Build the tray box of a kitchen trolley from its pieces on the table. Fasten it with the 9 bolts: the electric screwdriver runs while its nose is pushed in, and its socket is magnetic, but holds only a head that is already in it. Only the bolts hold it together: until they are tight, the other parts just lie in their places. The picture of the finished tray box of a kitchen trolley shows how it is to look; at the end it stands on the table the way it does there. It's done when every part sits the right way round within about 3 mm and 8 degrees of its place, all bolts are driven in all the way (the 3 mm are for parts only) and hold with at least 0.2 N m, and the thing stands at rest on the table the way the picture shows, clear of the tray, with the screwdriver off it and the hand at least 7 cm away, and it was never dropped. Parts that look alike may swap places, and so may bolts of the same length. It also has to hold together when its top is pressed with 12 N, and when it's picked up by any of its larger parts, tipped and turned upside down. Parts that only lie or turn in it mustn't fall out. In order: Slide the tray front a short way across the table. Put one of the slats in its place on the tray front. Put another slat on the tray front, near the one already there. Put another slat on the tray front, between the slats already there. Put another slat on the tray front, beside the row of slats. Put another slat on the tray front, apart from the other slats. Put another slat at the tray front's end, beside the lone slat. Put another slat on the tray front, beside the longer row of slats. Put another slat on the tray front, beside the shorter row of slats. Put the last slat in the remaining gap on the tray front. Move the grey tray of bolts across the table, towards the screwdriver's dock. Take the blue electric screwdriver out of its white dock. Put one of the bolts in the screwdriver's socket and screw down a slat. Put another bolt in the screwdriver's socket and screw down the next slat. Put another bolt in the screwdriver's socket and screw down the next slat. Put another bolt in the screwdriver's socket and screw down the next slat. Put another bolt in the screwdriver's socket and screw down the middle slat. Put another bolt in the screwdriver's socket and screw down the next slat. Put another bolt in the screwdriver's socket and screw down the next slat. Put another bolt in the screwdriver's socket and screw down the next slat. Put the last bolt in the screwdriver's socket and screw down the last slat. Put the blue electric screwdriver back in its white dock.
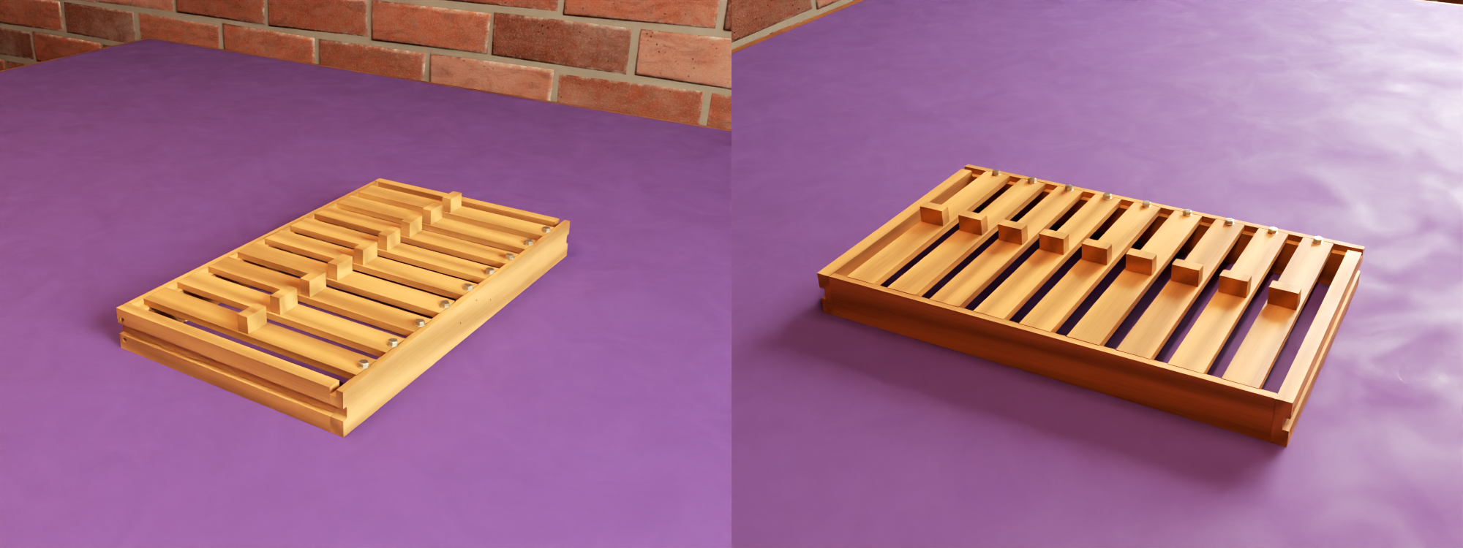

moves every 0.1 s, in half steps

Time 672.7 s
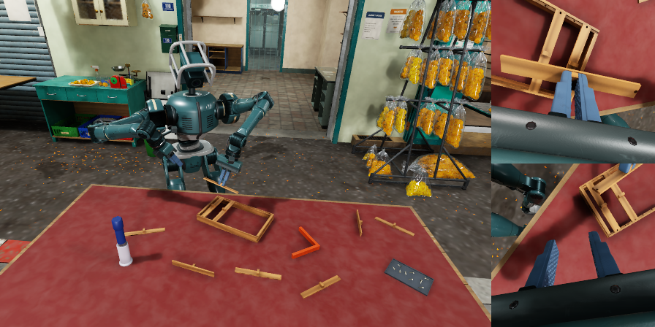C528 R423651532537588528572491431040e340627549 L477682534471594480406476526007e522603607

R434494511456472543500 L493534495529438496500
R440490510462474542500 L495534497527438496500e463516472
R450492510468478536500e503470502 L495534497525438495500e472528474
R466494508479484527500 L495536497523438494500e472530474
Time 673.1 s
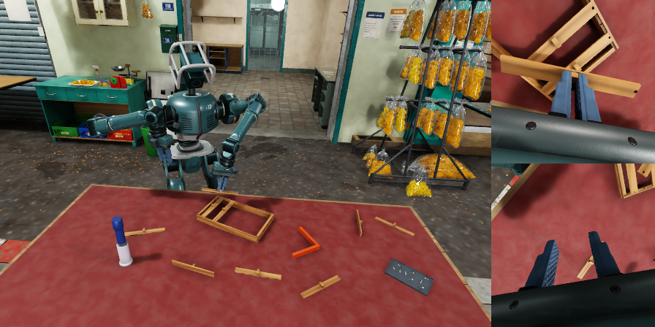C528 R412649535506600504585497448040e340620550 L475689533481598489405479477007e514605601

R477496506488490518500 L493532495523436491500e469530474
R489500502494494508500 L495532497521436490500e466532475
R497500501 L496532495518436488500e467534477
L496534495516440487500
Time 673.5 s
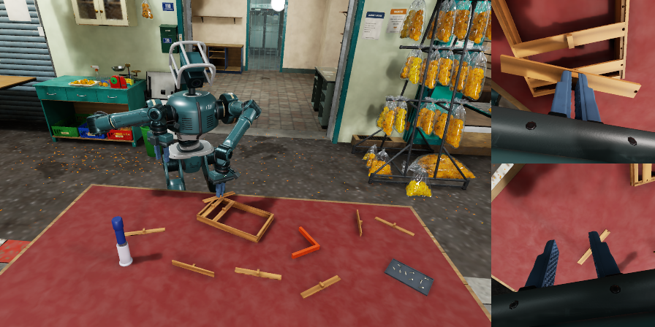C528 R409648536498600498588501453040e340619550 L473696532491600498426492433007e507612596

L495532497512446489500e469540481
L497530498508458491500e483542486
L498528499505472493500
L500520500503484495500e495522494
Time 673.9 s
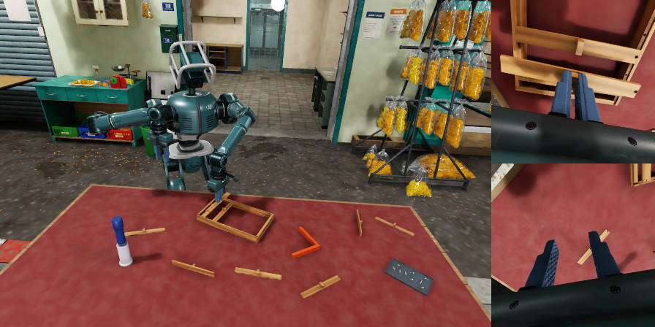C528 R409648535498600498588501452040e340618550 L471702531498600503450502413007e502620592

Re501502498 L500514500
hold
L500504500
hold
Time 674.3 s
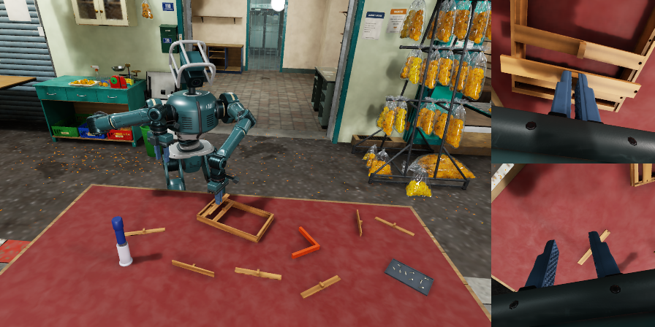C528 R409648535498600498588501452040e340619549 L471704531499600504453503412007e502622592

hold
hold
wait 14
L498504499
L498508499
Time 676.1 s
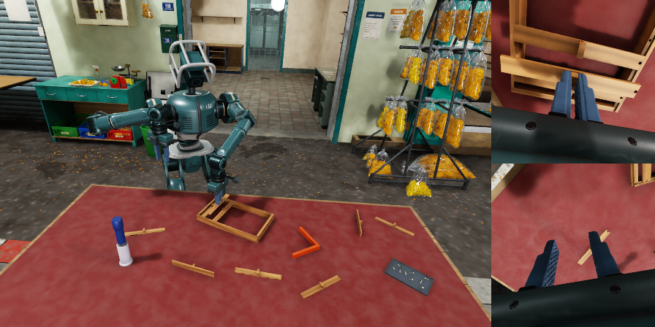C528 R409648536498600498588501452040e340619549 L471705531499600504453503412007e502623592

L497514501502500501500
L499516502
L498518499502500501500
L498516499
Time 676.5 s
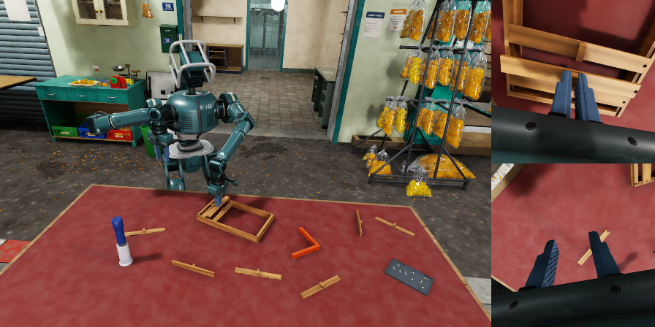C528 R409648536498600498588501452040e340619549 L471708531498600505453504412007e501625592

L499514502
L500510500
Le502514501
Re502500501 L500502500
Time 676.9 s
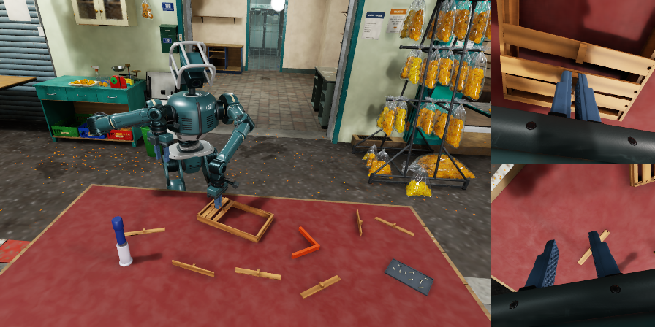C528 R409648536498600498588501452040e340619549 L470711531498600505453504412007e500628591

L501502498
hold
L498504499
hold
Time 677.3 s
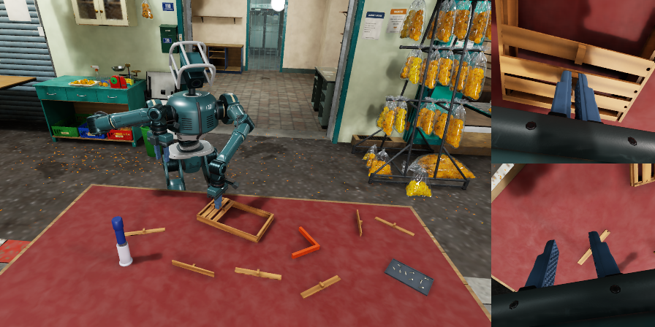C528 R409648536498600498588501452040e340619550 L471711531498600505453504412007e500628591

L498502499499500502500
L498506499496500502500
L498508499496500502500
L498506499496500502500
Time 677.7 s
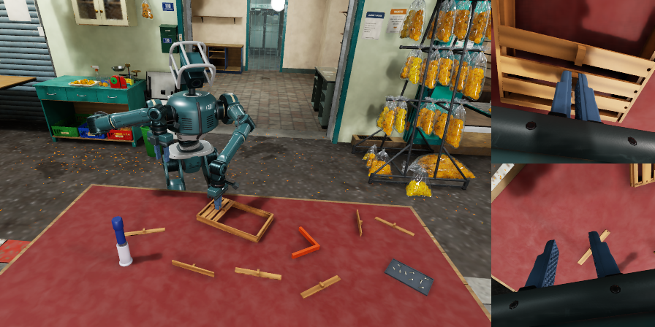C528 R409648536498600498588501452040e340619550 L470712530497600503453501412007e501628592

L498504499
hold
hold
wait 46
R499504497500498500484 L500504500500500500514
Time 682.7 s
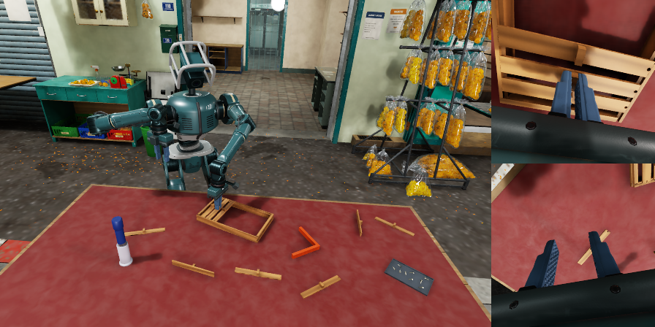C528 R409648536498600498588501453039e340619550 L470712530497600502453500412007e502628592

R498514489500494500500
R492526476500490500500 L498500499
R487544462500482500500 L498494499
R483558450500476500500 L502482501
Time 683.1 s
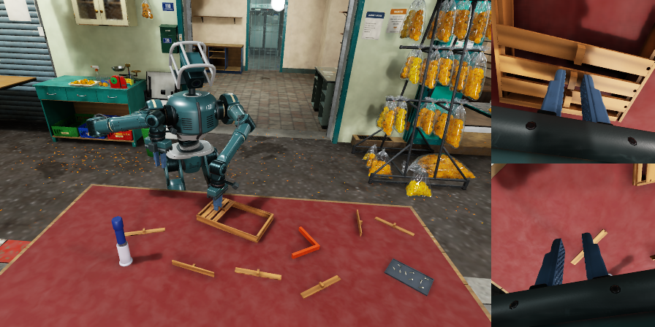C528 R407655529498600498593501462024e339621550 L470711530497600502453501412021e501628592

R480570440500470500500 L509468508
R479574435500468500500 L520456521
R478576437499468502500 L530450535
R478576437497468501500 L539446546
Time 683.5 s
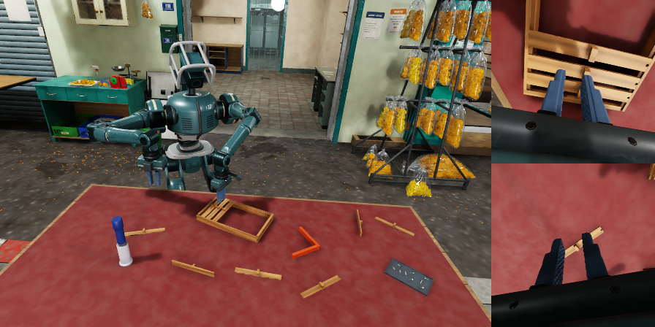C528 R403671515498600498599502485024e338628550 L475702536497600502453500412021e508620595

R476574435498468499500 L548446557e570448543
R477572434498468499500 L552448562
R480572433500466500500 L553448565
R481572436500468500500 L553446565
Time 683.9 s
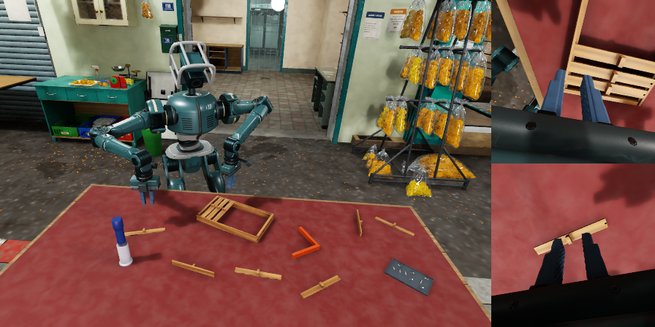C528 R398687501499600499600501509024e340633548 L486690549497600502453500412021e523608605

R482566442497470501500 L553446565501500498500
R485556451497476501500e521512490 L554448566
R488540465498482499500 L555448564
R495520479498490499500 L554446563
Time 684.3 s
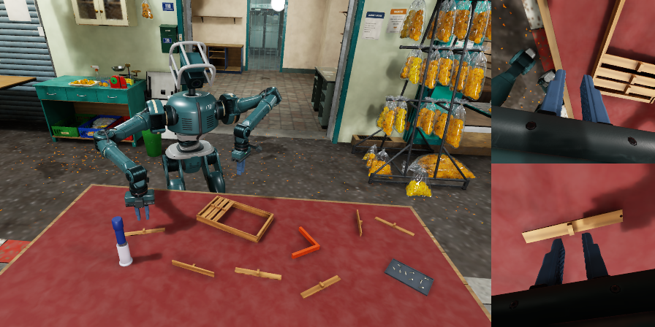C528 R395698492500600498597501525024e345636546 L497679563497600501453500412021e535600620

R498508492 L551446564
L551446564
R500500500500500500500 L553448560
L553448560e529484578
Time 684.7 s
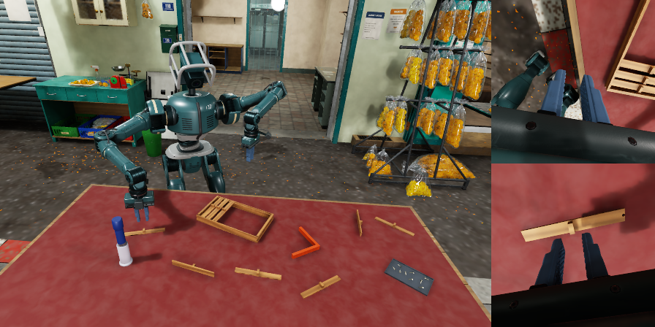C528 R395698491499600498597501526024e345637546 L508667576497600501453500412021e543596637

L555448562501500498500
L552448559
L546452553
L537460545
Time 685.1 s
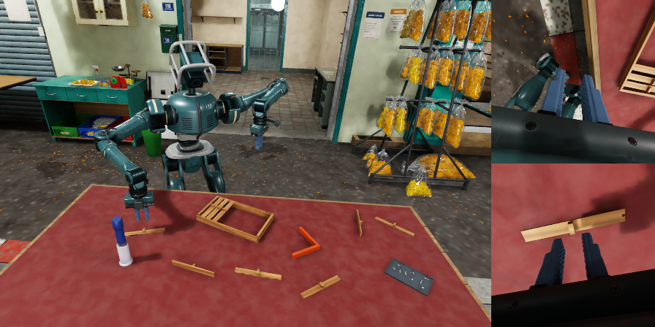C528 R395698491499600498597501526024e345637546 L518656588498600501453500412021e548595654

L528474534
L518486520
L509494508
L502498501
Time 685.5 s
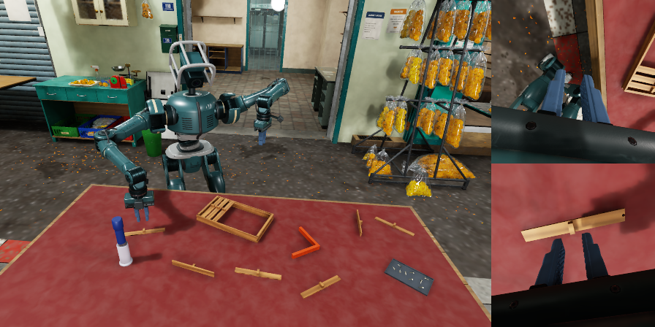C528 R395698491499600498597501526024e345637546 L522653592498600502453500412021e550596661

hold
hold
hold
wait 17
R500506500
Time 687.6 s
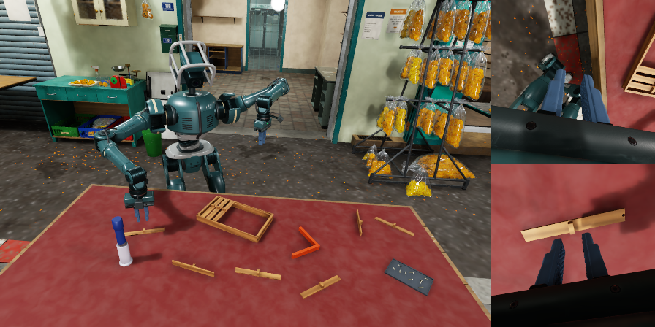C528 R395698491499600498597501526024e345637546 L522653592498600502453501412021e550596660

R498516499
R498530499
R498542499
R499546497
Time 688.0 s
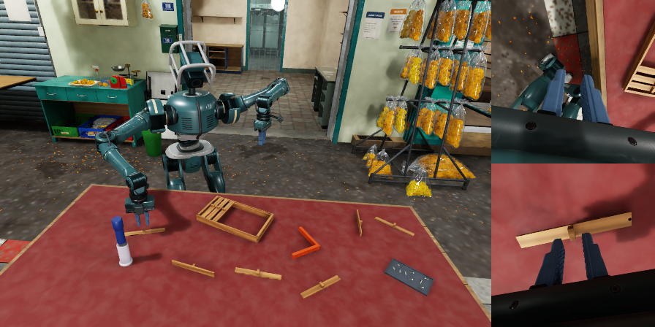C528 R395705491499600498597501526024e346639546 L522653592498600502453501412021e550596660

R497544498
R498534499
R500524500
R501514498
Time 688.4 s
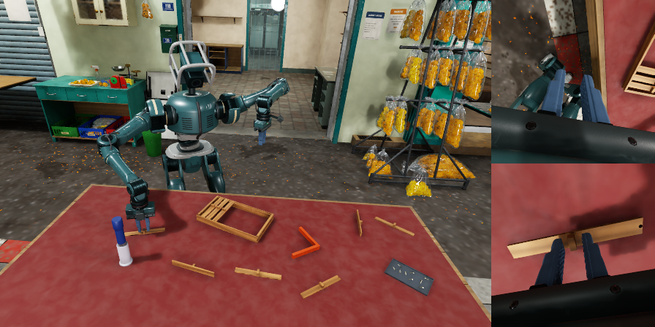C528 R394712490499600498597501526024e348642546 L522653592498600502453501412021e550596660

R500510500
R500504500
hold
R500500500498500499476
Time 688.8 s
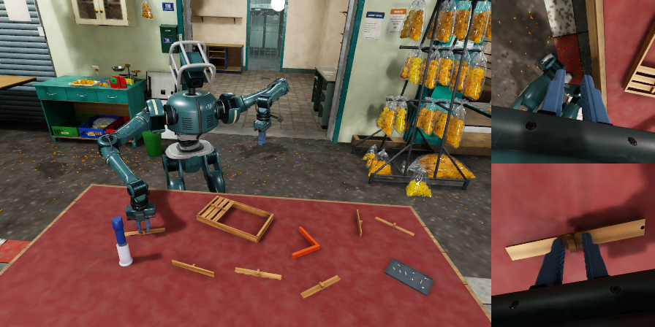C528 R395713490499600498597501526024e348642546 L522653592498600502453501412021e550596660

hold
hold
hold
hold
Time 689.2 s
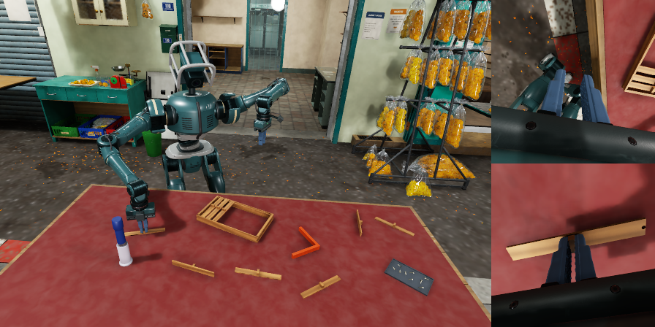C528 R394713490500600497597501526007e348642546 L522653592498600502453501412021e550596660

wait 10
R500498500
R500492500
R500482500
R503462499500502500500
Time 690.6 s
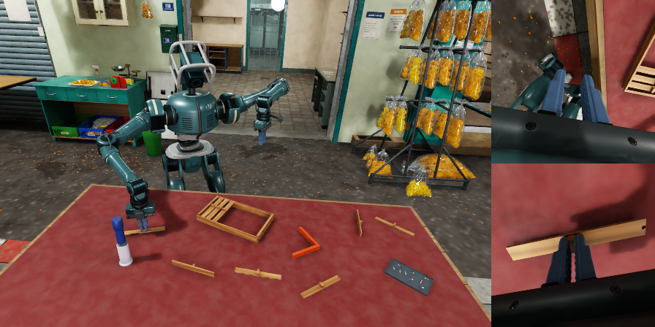C528 R394710490500600497597501526007e347642546 L522653592498600502453501412021e550596660

R509444501502506501500
R524434507502516501500
R540436513500526500500
R554446520500536500500
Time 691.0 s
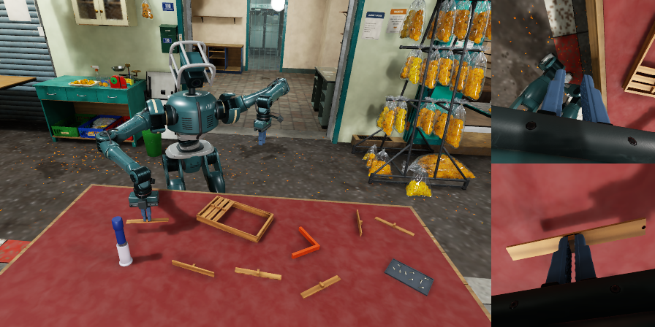C528 R401697492499600497599501511007e348637545 L522653592498600502453501412021e550596660

R559460523502542501500
R547474520502534501500
R531484514500522500500
R515492506500512500500
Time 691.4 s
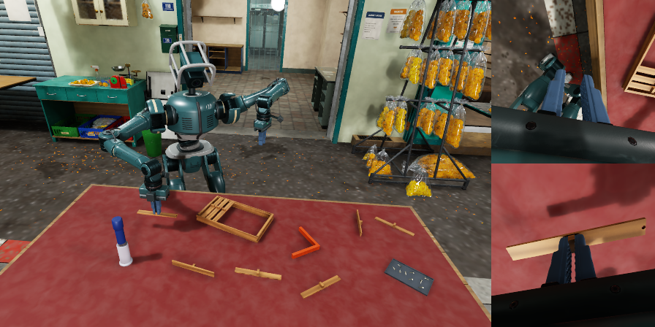C528 R409691497498600498599502489007e352635543 L522653592498600502453501412021e550596660

hold
R500500500
hold
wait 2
B500502498
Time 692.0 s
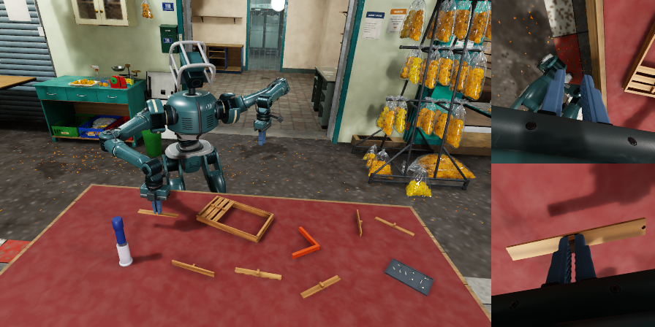C528 R410691497498600498599502488007e353635543 L522653592498600502453501412021e550596660

B501504496
B501507494
B501510492
B501513490
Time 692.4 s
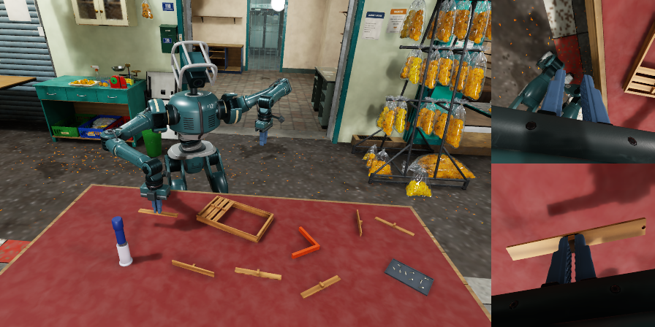C528 R410691498498600498599502486007e353635545 L523653591498600502451501413021e553596659

B502515488
B503517486
B503519484
B503521482
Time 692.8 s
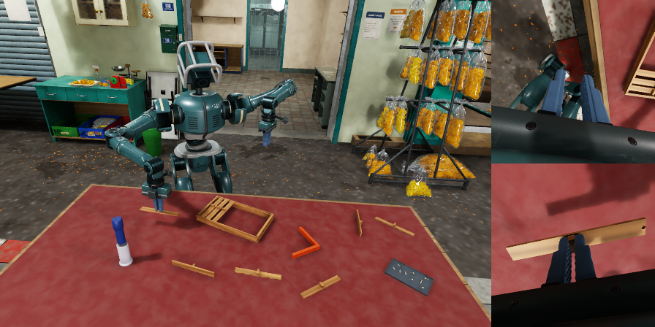C528 R410691501498600498598502482007e356635550 L528653589498600502447501415021e560596656

B503524481
B504526479
B504528477
B505529475
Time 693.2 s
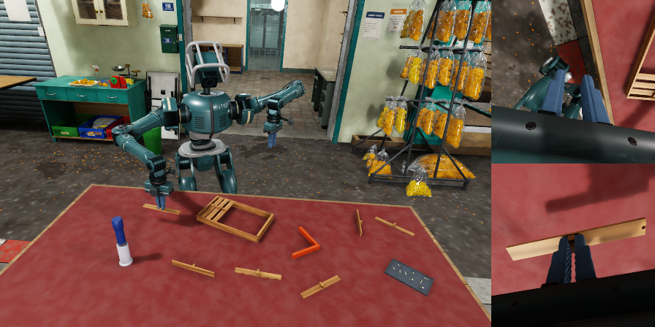C528 R411691506498600498597502476007e360635558 L535653585498600502442501419021e570596651

B505531474
B505533473
B505535471
B505536470
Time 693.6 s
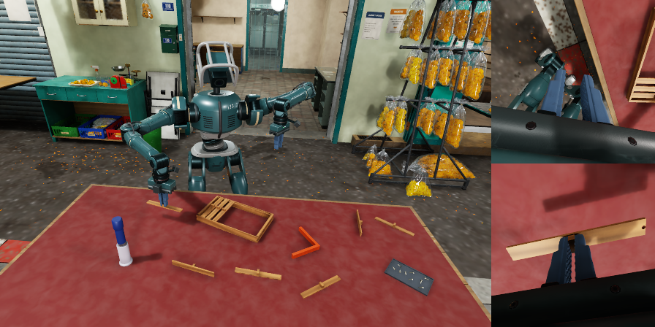C528 R413691511498600499595502467007e366635567 L543653580498600502435501424021e583596643

B506537470
B506538469
B506538468
B506539467
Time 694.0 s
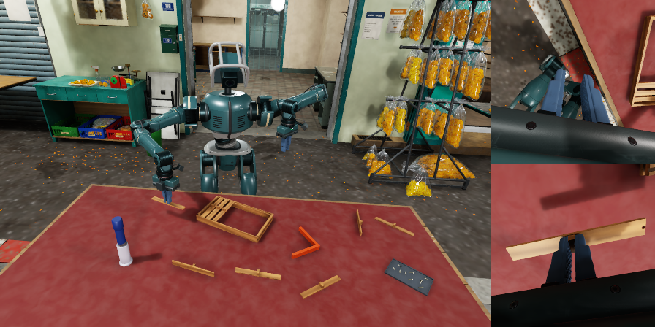C528 R416691517497600499591502459007e374635578 L551653574499600502428501430021e597596632

B506540467
B506540467
B507540466
B507540466
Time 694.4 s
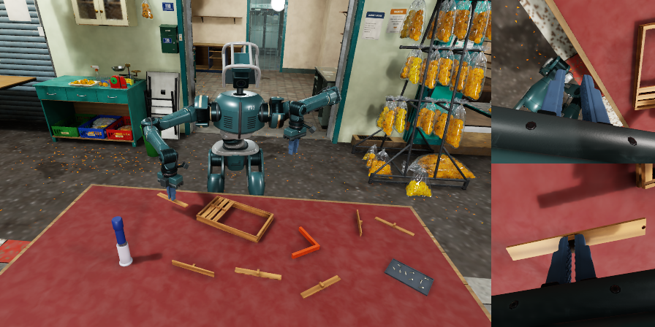C528 R419691524497600499586502450007e384635588 L560653566499600502422501438021e611596620

B506540467
B506540467
B506540467
L500500500 B506539468
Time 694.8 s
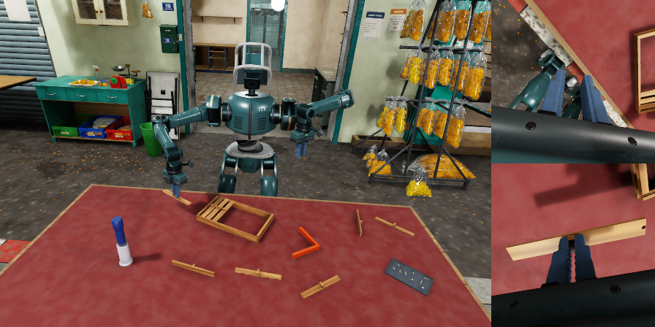C528 R423691530497600499581502441007e395635597 L567653558499600503416501446021e624596606

B506538469
B506537469
B506536470
B505534471
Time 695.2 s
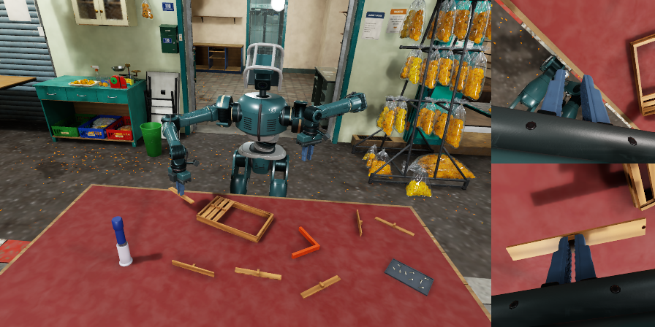C528 R427691534497600500575502434007e405635604 L573653550499600503411501454021e634596592

B505533473
B505531474
B505530475
B504528477
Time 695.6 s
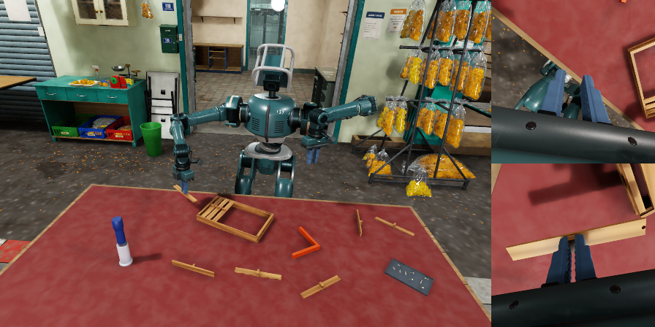C528 R431691538497600500570502429007e415635610 L578653542500600503408501461021e642596579

B503526479
B503524480
B503522481
B503520484
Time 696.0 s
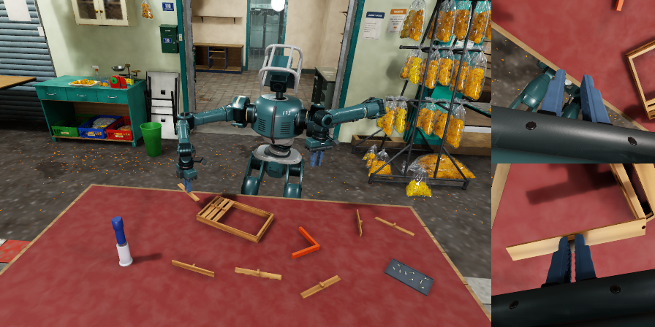C528 R434691541497600500566502425007e422635614 L581653536500600503406501466021e647596569

B503517486
B502515488
B502512489
B501510491
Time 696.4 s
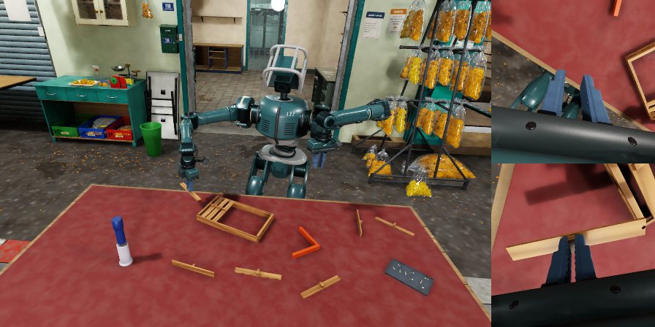C528 R436691543497600500563502422007e427635616 L582653533500600503405501470021e650596563

B501507494
B500505497
hold
hold
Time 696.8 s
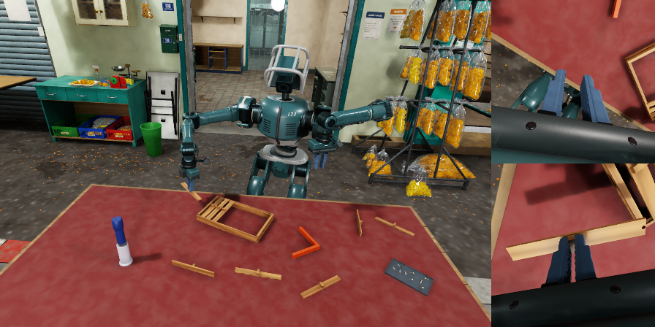C528 R437691543497600500562502422007e429635616 L583653532500600503404501471021e652596561

hold
hold
hold
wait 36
R503500499500502500500
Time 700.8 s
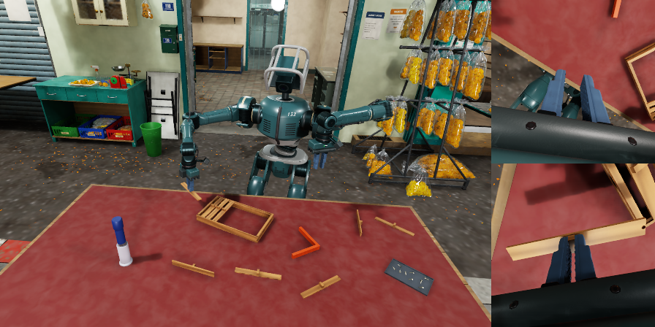C528 R437691543497600500562502422007e429635616 L583653532500600503404501471021e651596561

R511500495500508500500
R524502490500514500500
R543502483500528500500
R560504476500540500500
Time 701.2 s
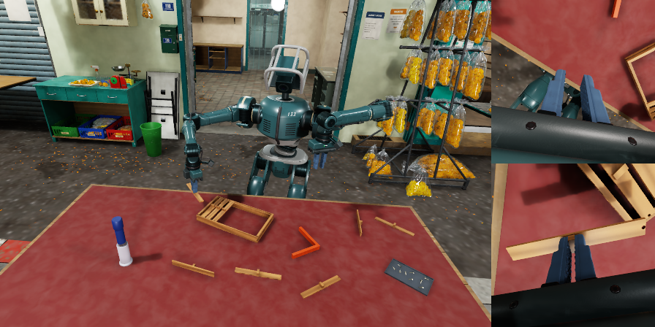C528 R444692541497600500549502413007e430635614 L583653532500600503404501471021e651596561

R575504469500548500500
R582506464500554500500
R586508462501556498500
R586510459501558498500
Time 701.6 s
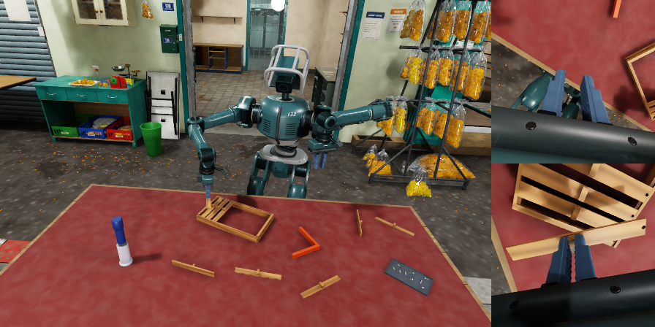C528 R462693533498600502512502401007e437637603 L583653532500600503404501471021e651596561

R586508459500558500500
R584506463500556500500
R579508466500552500500
R569512470500546500500
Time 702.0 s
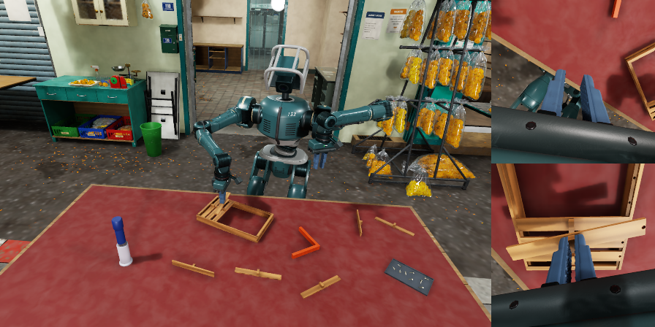C528 R480695525499600503472503404007e448639592 L583653532500600503404501471021e651596561

R552518477500534500500
R533520486500522500500
R516518494500512500500
R504512498
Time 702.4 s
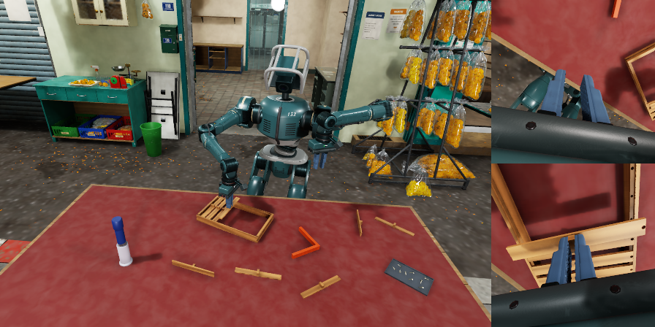C528 R486699523499600504458503409007e454641588 L583653532500600503404501471021e651596561

R500506500
hold
hold
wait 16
R500502500
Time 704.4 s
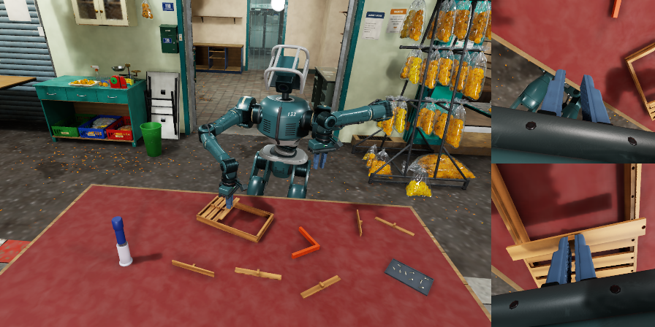C528 R486699523499600504458503409007e454641588 L583653532500600503404501471021e651596561

R500504500
R499508502502502501500
R499512502
R502516501503502499500
